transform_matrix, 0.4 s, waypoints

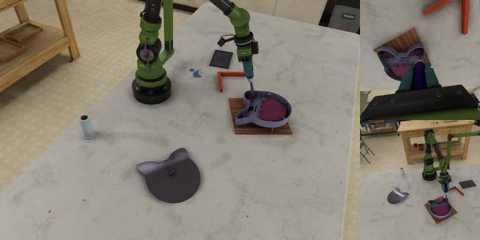R 375 124 158, 30 7 -95, -21 98 0, 28. Camera 542 -841 811, -31 64 -70, 90 44 1
matrix: -0.928 -0.215 0.304 0.375 -0.203 0.977 0.071 0.124 -0.312 0.004 -0.950 0.158; gripper: 0.028

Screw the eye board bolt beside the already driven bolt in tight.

matrix: -0.928 -0.215 0.305 0.375 -0.202 0.977 0.072 0.124 -0.314 0.005 -0.950 0.157; gripper: 0.000
